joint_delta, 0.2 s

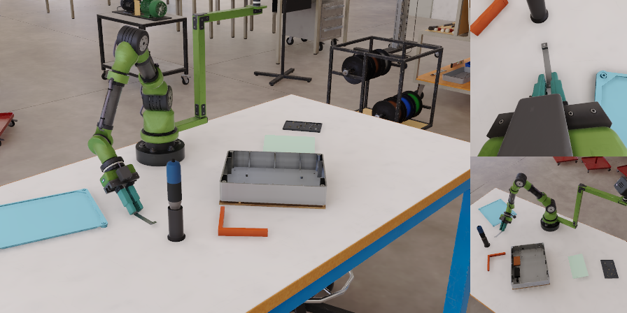R joints 53 36 -17 125 80 58 -165, 278 -310 19, 70 -1 -71, -1 -100 0, 13. Camera 1523 -1155 803, -65 65 -39, 71 71 0

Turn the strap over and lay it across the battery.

R496483496503485498520499
